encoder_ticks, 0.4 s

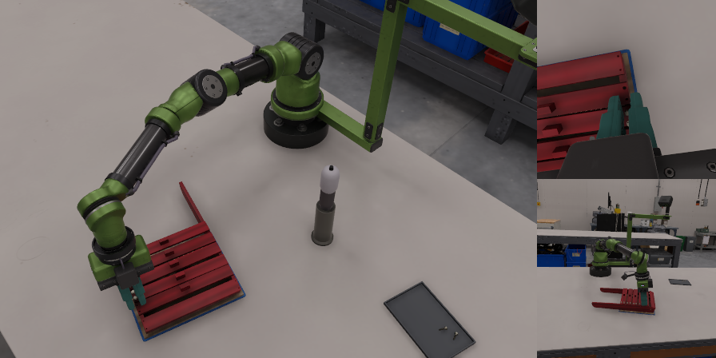R joints -4 73 46 32 -65 94 -79, 595 193 60, 4 15 -99, 97 -25 0, 11. Camera 744 731 910, -45 -51 -73, -75 67 0
2003,2881,2573,2407,1305,3116,1154,11

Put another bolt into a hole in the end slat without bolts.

2001,2858,2569,2413,1308,3134,1158,11
